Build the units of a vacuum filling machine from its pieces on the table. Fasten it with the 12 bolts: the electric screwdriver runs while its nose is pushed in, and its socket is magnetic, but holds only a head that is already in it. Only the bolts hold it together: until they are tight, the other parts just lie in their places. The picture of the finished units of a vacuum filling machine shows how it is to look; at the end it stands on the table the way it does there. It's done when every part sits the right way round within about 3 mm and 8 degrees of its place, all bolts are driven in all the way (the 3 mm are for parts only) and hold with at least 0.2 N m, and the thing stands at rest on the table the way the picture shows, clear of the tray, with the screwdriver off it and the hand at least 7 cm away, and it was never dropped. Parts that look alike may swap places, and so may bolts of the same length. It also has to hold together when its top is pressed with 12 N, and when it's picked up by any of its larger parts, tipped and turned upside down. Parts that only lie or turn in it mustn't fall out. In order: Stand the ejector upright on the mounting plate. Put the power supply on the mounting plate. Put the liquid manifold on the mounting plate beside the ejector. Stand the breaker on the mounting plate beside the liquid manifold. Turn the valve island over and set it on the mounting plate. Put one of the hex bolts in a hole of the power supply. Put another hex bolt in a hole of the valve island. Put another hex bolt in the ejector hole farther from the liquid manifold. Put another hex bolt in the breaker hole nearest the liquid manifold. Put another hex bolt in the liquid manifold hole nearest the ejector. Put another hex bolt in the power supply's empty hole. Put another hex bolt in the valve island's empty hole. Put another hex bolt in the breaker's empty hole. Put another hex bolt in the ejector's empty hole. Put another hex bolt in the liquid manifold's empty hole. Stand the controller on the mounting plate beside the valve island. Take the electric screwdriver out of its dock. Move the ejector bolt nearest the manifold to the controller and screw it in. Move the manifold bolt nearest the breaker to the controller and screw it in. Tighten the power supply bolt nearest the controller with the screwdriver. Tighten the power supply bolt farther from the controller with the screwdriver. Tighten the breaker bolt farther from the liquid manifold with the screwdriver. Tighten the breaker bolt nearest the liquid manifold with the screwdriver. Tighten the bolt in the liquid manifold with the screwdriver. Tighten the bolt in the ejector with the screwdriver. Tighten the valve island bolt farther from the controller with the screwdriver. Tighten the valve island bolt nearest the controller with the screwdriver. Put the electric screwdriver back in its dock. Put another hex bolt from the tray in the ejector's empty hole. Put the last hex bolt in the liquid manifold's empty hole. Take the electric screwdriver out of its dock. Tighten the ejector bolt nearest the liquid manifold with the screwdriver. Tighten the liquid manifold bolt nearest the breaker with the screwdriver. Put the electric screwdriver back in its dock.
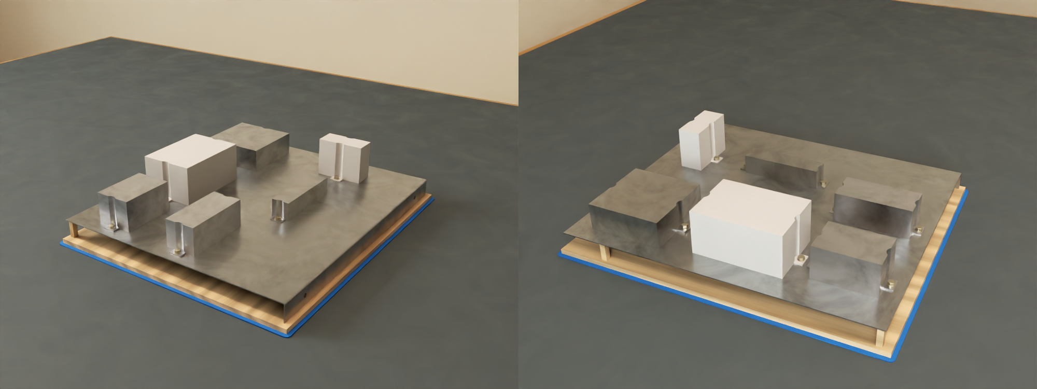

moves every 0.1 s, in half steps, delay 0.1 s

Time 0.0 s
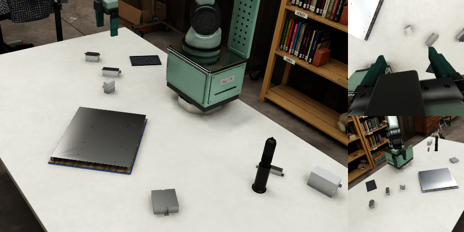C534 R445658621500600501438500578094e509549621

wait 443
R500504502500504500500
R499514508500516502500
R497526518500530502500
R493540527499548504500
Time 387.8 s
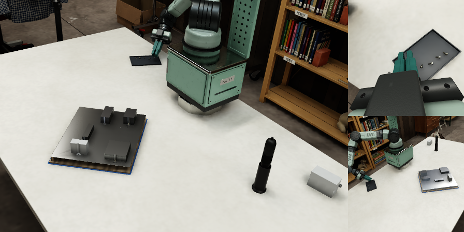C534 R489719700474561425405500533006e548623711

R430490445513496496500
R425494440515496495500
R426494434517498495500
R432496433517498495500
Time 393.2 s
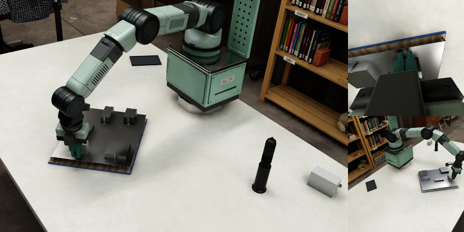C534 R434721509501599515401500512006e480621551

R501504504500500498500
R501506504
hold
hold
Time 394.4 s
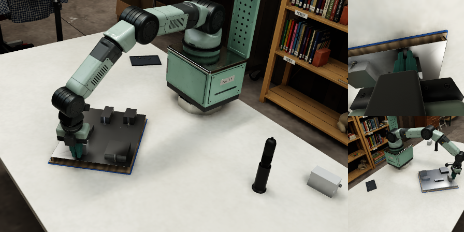C534 R434722510502599515401500512006e480621552

R500502498
R500504498
R500504500
R500504500
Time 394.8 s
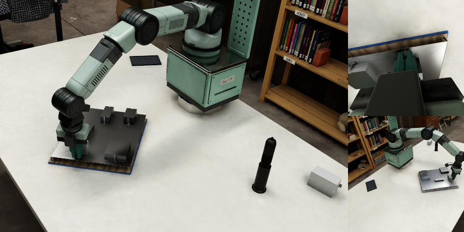C534 R434722509502599515401500512006e480622552

R500504500
R500504500
hold
R500502500
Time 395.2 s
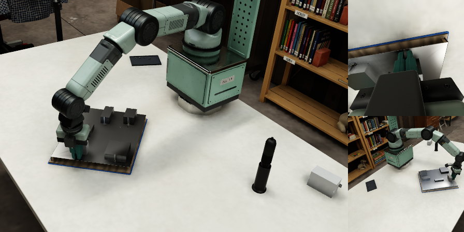C534 R434723509502599515401500512006e480622551

R500502500
R500504500
hold
R500504500
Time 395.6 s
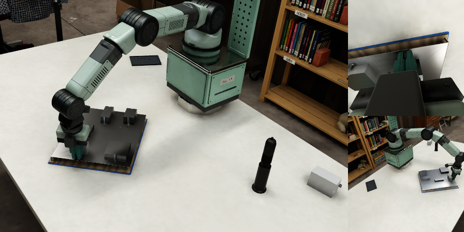C534 R434723509502599515401500512006e480623551

hold
hold
R500502500
hold
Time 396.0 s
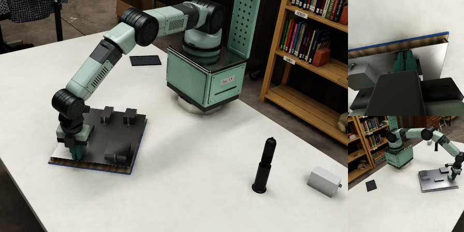C534 R434723509502599515401500512006e480623551

hold
hold
hold
hold
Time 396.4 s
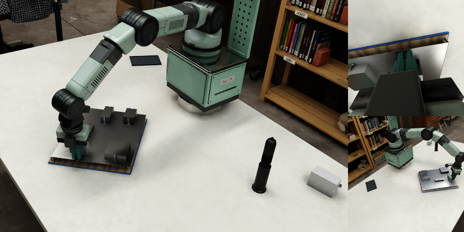C534 R434723509502599515401500512006e480623551

hold
hold
hold
hold
R500502500500500500504
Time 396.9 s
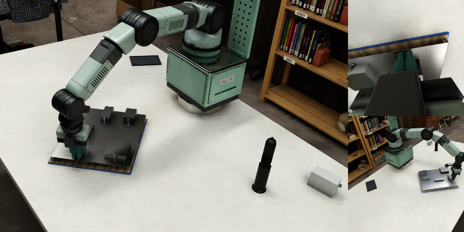C534 R434723509502599515401500512006e480623551

hold
hold
hold
hold
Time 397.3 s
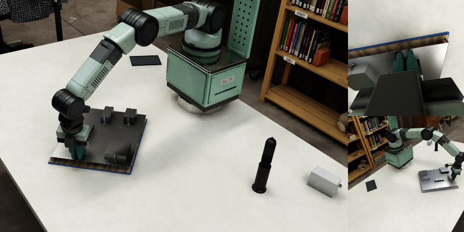C534 R434723509502599515401501512010e480623551

hold
hold
hold
hold
hold
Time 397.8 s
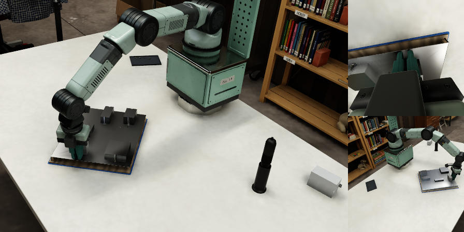C534 R434723509502599515401501512010e480623551

hold
hold
hold
hold
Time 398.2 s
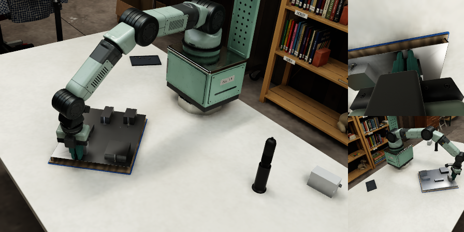C534 R434723509502599515401501512010e480623551

hold
hold
hold
hold
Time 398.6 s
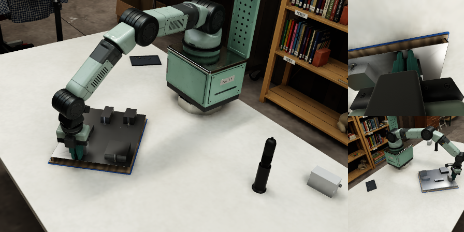C534 R434723509502599515401501512010e480623551

R498500500
R498490498
R499476496
R499456492
R499442494
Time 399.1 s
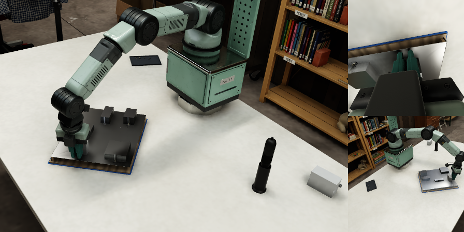C534 R434720509502599515401501512010e480620552

R498438514500502500500e499444518
R495444538500504500500
R492466568498506500500
R490490592498506500500
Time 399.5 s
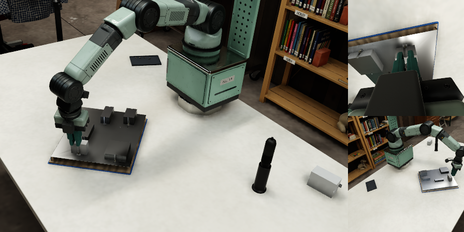C534 R433708514502599514401500514010e480606557

R488500603500508500500
R491502600500508500500
R490504602500508500500
R494504605500508500500
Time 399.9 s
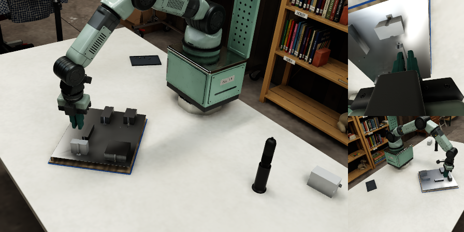C534 R431708536503599513402500520010e477594567

R498502605498506500500
R504502604498506500500
R509502601500506500500
R513500600500504500500
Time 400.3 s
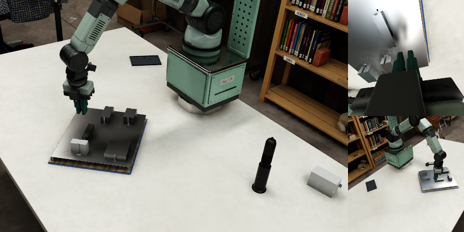C534 R431709558504599512403501525010e474586578

R517500602498504500500
R521502603498504500500
R521504599500504500500
R521504603500504502500
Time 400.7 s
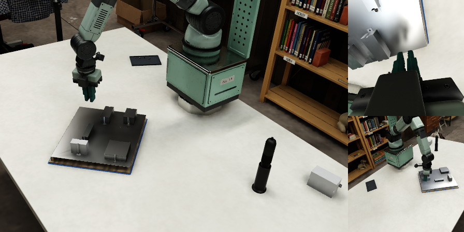C534 R436709580504599510404501527010e472580590

R519504601
R515502600498502500500
R512504604498504500500
R511504601
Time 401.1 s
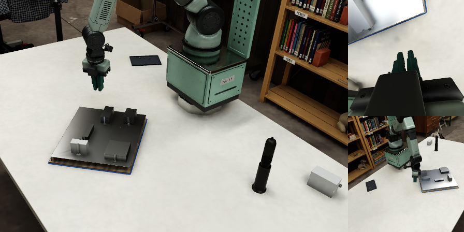C534 R440710603503600509404501530010e470577604

R512504604498502500500
R512504604498502502500
R511504603498502502500
R511502603496502501500
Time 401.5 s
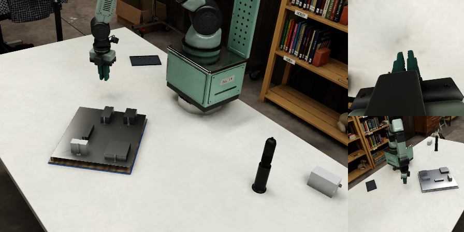C534 R442711625503600507405500531010e469576622

R514504598493502503500
R515506598489504504500
R522506595485504505500
R527504592480506509500
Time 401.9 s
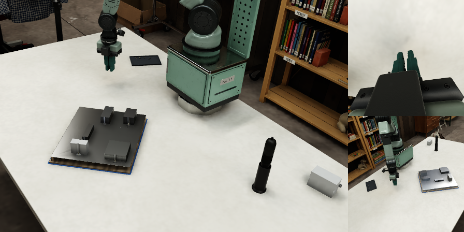C534 R446712647500600500406500533010e474576647

R533502591474506510500e575514653
R537502592469508513500e595522654
R543502582465510514500e611532645
R549500582463512516500
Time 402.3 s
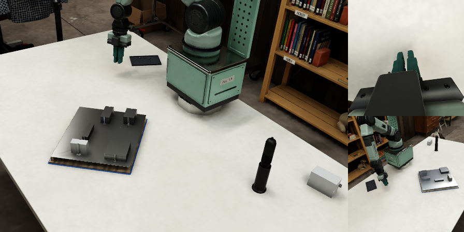C534 R454712666492598480408500538010e493581679

R554498576462514518500
R558498577464518520500
R560498577464520520500
R562498578466522520500
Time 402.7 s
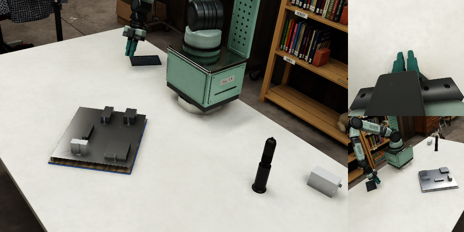C534 R465712682475587457413499548010e526594701

R560498575470524521500e625564538
R561500580472526522500
R559498579474528520500
R556500577477528518500
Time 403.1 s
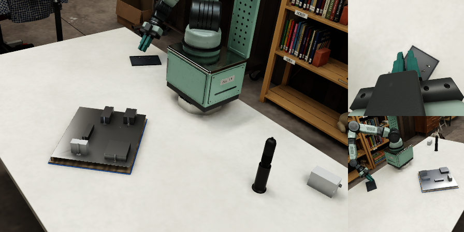C534 R479712699454570446423499564010e551607707

R544516562481522515500
R528530539488516510500
R509536516493508505500
R500532502
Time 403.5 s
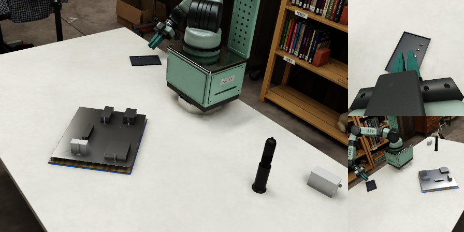C534 R487715710439558446433500575010e561619708

R496522497
hold
hold
hold
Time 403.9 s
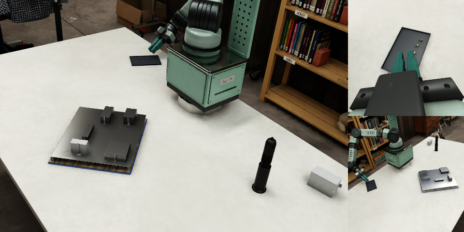C534 R487719710439558446433500575010e561622709

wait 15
R496506497
R493516493
R490524490
R490526490502502502500
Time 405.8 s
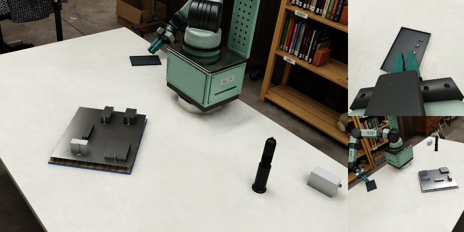C534 R486721709439558446433501575010e560624709

R491522492
R497516495500500500500
R498510500
R500508500
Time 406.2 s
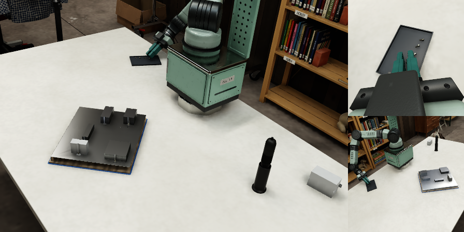C534 R484726708439558446434500575010e560627710

R500506500
hold
hold
hold
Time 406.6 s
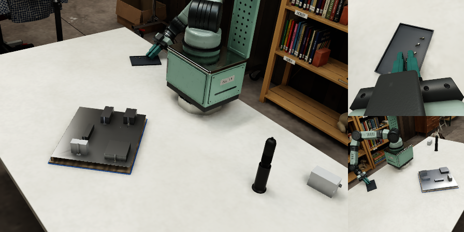C534 R484727708439558446434500575010e559628710

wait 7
R500500500500500500497
R500500500500500500507
hold
R500500500500500500497
hold
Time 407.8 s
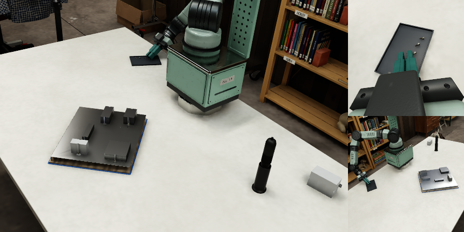C534 R484727708439558446434500575007e559628710

hold
hold
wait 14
R500498500
R500486500
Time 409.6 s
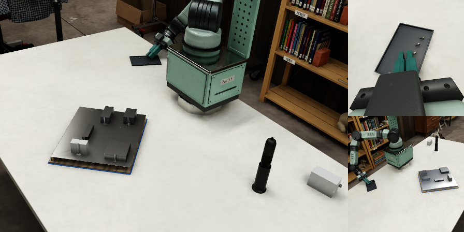C534 R484726708439558446434500575006e559628710

R498472498
R490462486502498498500
R478460472505496495500
R462472449508492491500
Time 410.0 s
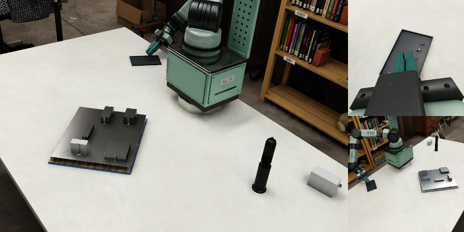C534 R482719705440560446433499574006e559620709

R447486430510490488500
R443494421512488488500
R443498419514488488500
R443498419514488488500
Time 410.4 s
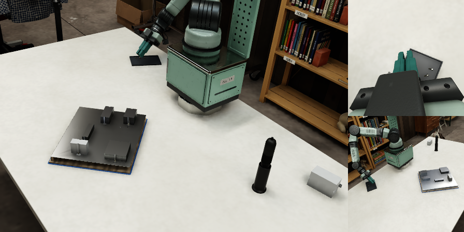C534 R470717689450569448427499568006e545611709

R441496419515488486500
R443496419515488486500
R445498417514486488500
R450498416516486489500
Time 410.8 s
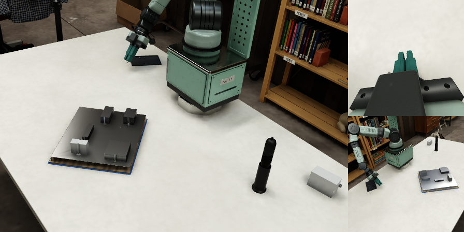C534 R457717671462579452421499561006e523602705

R454498415516488489500
R458496412516488489500
R463494410516488489500
R469496409518488491500
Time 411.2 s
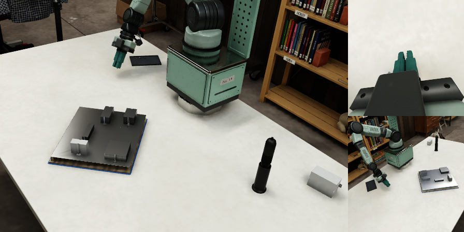C534 R448716652474587459415500553006e499593692

R473496408518488491500
R478496405518486491500
R485496402518486491500
R491496401518488491500
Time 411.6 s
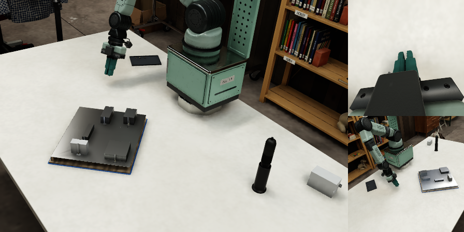C534 R443715632484594469410499544006e478585668

R496494404518488491500
R503494403518486491500
R507496404518486491500
R512496405519488493500
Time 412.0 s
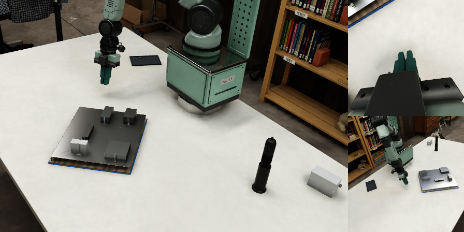C534 R443714611493598481407500536006e468579635

R517494403519488495500
R523496404519488493500
R523496402519486493500e538498330
R519496402517486495500
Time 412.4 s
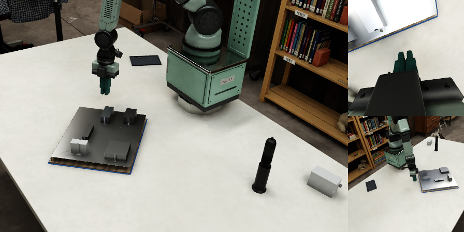C534 R447713590498600495404500527006e472577599

R515496401517488497500
R509496404517490497500
R507496400517488497500e568528380
R507498402517488497500
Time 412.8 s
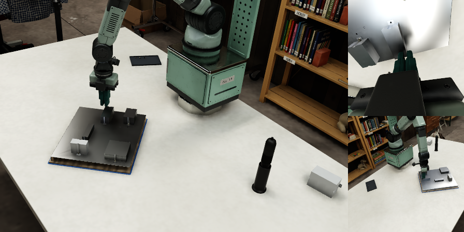C534 R448712569501600507402500519006e484581571

R506502406515490496500
R504518430513492498500
R503536460508494499500
R502542486
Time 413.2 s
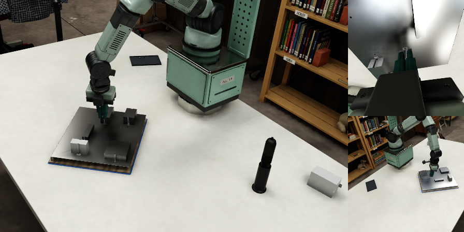C534 R449716554502599517401500513006e492590556

R502536498
R500522502
hold
hold
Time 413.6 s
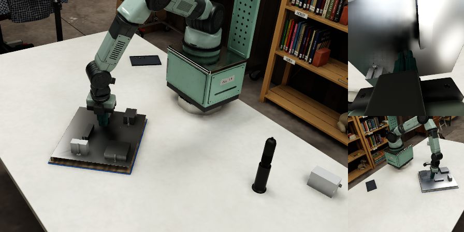C534 R449721554502599517401500512006e490594555

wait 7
R500500502
R501502504
R501506506
R501506506
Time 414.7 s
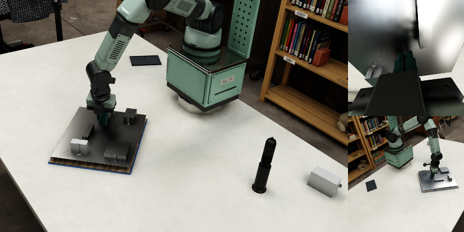C534 R450721555502599517401500512006e489594556

R499504504
hold
hold
hold
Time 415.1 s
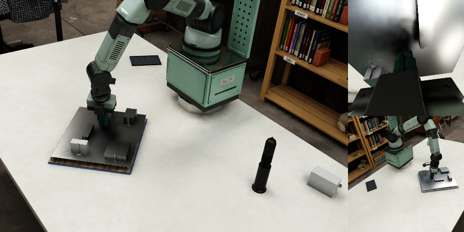C534 R450722555502599517401500512006e489594556

hold
hold
hold
hold
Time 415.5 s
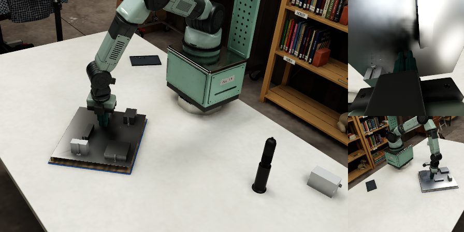C534 R450722555502599517401500512006e489594556

hold
hold
R500502500
R502502500
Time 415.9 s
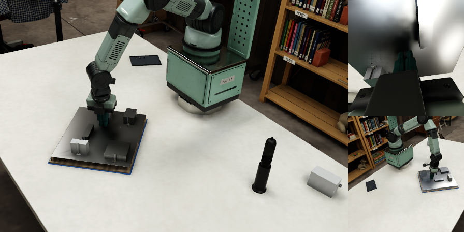C534 R450722555502599517401500512006e489594556

R502502500
R502502500
R500502500
R500504500
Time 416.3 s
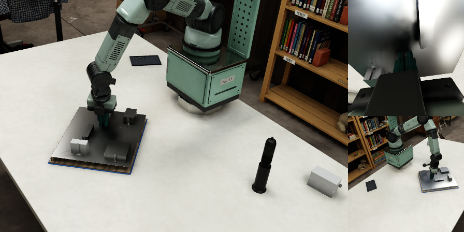C534 R450722555502599517401500512006e489594556

hold
R500502500
hold
R500502500
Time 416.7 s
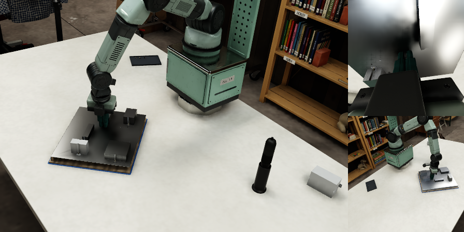C534 R450723555502599517401500512006e489595555

hold
R500502500
R500502500
R500504500
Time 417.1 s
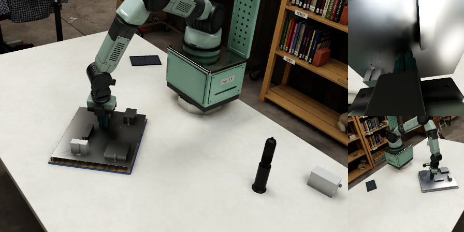C534 R450723555502599517401500512006e489595555

hold
hold
hold
hold
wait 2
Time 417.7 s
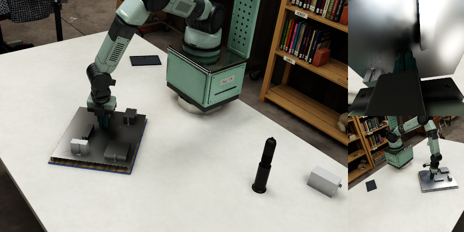C534 R450723555502599517401500512006e489595555

hold
hold
hold
hold
